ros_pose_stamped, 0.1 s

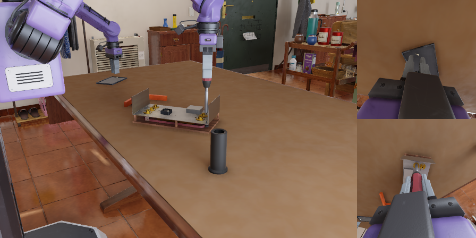R 547 -244 937, 0 1 -100, -54 -84 0, 28. L 506 576 803, 0 -1 -100, 21 -98 1, 17. Base. Camera -7 -1072 1155, 45 82 -35, 88 -48 -2
right_pose: {position: {x: 0.5475, y: -0.2436, z: 0.9372}, orientation: {x: -0.959, y: 0.283, z: 0.001, w: 0.003}}
right_gripper: {position: 0.0283}
left_pose: {position: {x: 0.5063, y: 0.5756, z: 0.8035}, orientation: {x: 0.994, y: 0.108, z: -0.002, w: 0.004}}
left_gripper: {position: 0.0174}
base: {forward: 0.0000, left: 0.0000, turn_left: 0.000}

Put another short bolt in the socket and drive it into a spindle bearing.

right_pose: {position: {x: 0.5473, y: -0.2440, z: 0.9376}, orientation: {x: -0.959, y: 0.283, z: 0.001, w: 0.003}}
right_gripper: {position: 0.0000}
left_pose: {position: {x: 0.5060, y: 0.5763, z: 0.8028}, orientation: {x: 0.994, y: 0.107, z: -0.001, w: 0.003}}
